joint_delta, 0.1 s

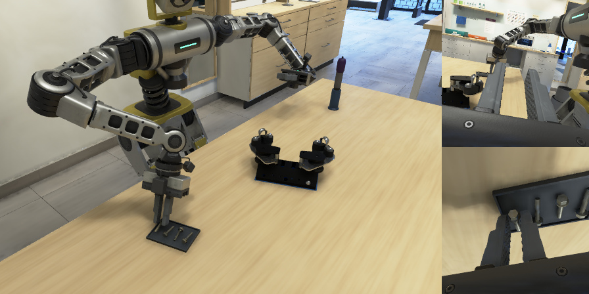R joints 96 68 -125 117 -124 78 -50, 378 -390 30, 13 -40 -91, 95 31 0, 13. L joints 43 88 -82 93 12 94 -131, 299 312 205, 0 -96 26, -100 -1 -4, 24. Torso joints 359. Base. Camera 919 -796 638, -55 66 -51, 77 64 0

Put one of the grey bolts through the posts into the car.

R539518531527547539485487 L500500500500500500501500
